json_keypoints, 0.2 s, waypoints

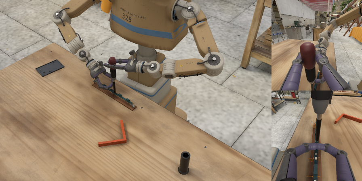R 379 16 55, 12 86 -50, 99 -14 0, 0, tips 0 -6 130, 0 4 130. L 367 24 228, 14 -99 -10, -99 -14 2, 10, tips 0 -9 150, 0 -36 157. Base. Camera 1352 844 1178, -61 -42 -67, -56 83 -1
{"right": {"points": [363.8, -86.2, 115.4, 368.7, 17.8, 55.0, 388.5, 15.0, 55.0], "thumb": [0.0, -5.8, 129.6], "index": [0.0, 4.3, 129.9]}, "left": {"points": [350.3, 142.3, 239.6, 351.9, 21.9, 228.1, 381.9, 26.2, 227.6], "thumb": [0.0, -9.3, 149.5], "index": [0.0, -36.3, 157.1]}, "base": [0.0, 0.0, 0.000]}

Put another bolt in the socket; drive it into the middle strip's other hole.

{"right": {"thumb": [0.0, -3.8, 128.5], "index": [0.0, 0.4, 127.7]}, "left": {"points": [348.9, 142.2, 240.6, 355.6, 22.6, 228.8, 375.4, 25.4, 228.5], "thumb": [10.0, -55.7, 110.6], "index": [-10.0, 23.7, 141.0]}}
